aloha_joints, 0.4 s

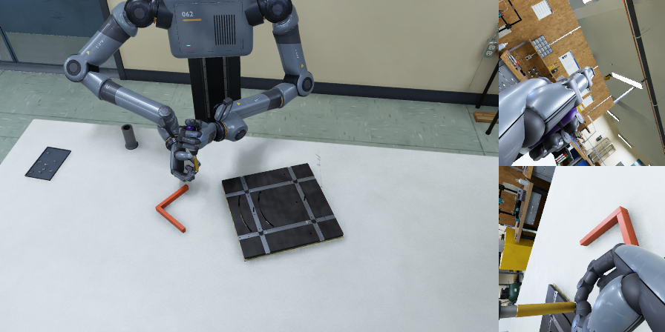R joints 14 56 -57 123 144 39 27, 491 -64 90, 59 80 6, 68 -46 -57, 0, tips 17 40 108, 24 50 109, 6 44 68, -13 42 60. L joints 10 22 -50 111 33 11 77, 480 -119 274, -5 -97 26, -98 -1 -22, 0, tips 70 -94 79, 25 -47 84, 6 -36 73, -13 -37 73. Torso joints 658. Base. Camera 1411 43 1087, -69 5 -73, 7 100 0
[0.167, 0.385, -0.865, 1.942, 0.575, 0.184, 1.342, 0.00, 0.070, -0.094, 0.079, 0.025, -0.047, 0.084, 0.006, -0.036, 0.073, -0.013, -0.037, 0.073, 0.245, 0.986, -1.003, 2.139, 2.515, 0.689, 0.472, 0.00, 0.017, 0.040, 0.108, 0.024, 0.050, 0.109, 0.006, 0.044, 0.068, -0.013, 0.042, 0.060, 0.658, 0.000, 0.000, 0.000]

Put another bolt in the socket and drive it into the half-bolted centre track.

[0.163, 0.379, -0.864, 1.944, 0.571, 0.178, 1.338, 0.00, 0.067, -0.095, 0.079, 0.025, -0.046, 0.081, 0.006, -0.038, 0.070, -0.013, -0.038, 0.069, 0.244, 0.986, -1.003, 2.140, 2.515, 0.690, 0.471, 0.00, 0.018, 0.043, 0.106, 0.024, 0.046, 0.107, 0.006, 0.045, 0.068, -0.013, 0.042, 0.060, 0.658, 0.000, 0.000, 0.000]
